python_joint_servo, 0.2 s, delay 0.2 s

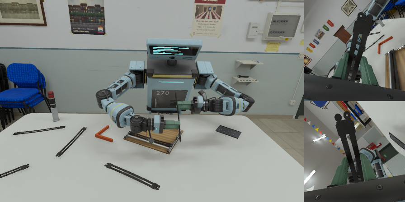R joints 104 37 -87 85 -4 40 19, 572 -8 201, 2 100 0, -51 1 -86, 27. L joints 91 46 -64 114 -36 31 -127, 465 12 265, -1 -100 0, -51 0 -86, 27. Torso joints 354. Base. Camera 1350 -160 654, -92 2 -38, 1 100 2
right.servo_j([1.823, 0.639, -1.511, 1.491, -0.072, 0.704, 0.336])
right.gripper.move(0.027)
left.servo_j([1.594, 0.807, -1.121, 1.992, -0.635, 0.536, -2.222])
left.gripper.move(0.027)
torso.move(0.354)
base.move(0.000, 0.000, 0.000)

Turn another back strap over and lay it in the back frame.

right.gripper.move(0.024)
left.servo_j([1.597, 0.807, -1.122, 1.993, -0.635, 0.536, -2.219])
left.gripper.move(0.044)
